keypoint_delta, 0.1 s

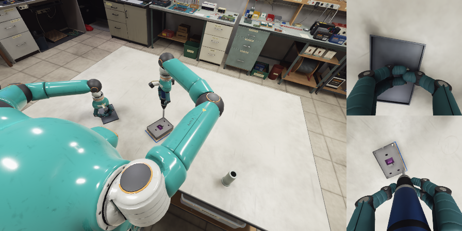R -2 582 629, -1 100 2, -38 -2 92, 27, tips 0 -23 145, 12 21 146, -12 21 146. L -369 765 650, 0 100 0, -80 0 -60, 0, tips 0 6 128, 12 -4 129, -12 -4 129. Base. Camera 1530, 6 74 66, 100 -8 0

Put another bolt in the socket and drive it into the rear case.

R500498500494501513505501486t500531485i500477491m500475490 L500482500500500500500500500t500499500i500500500m500501500 B500500500
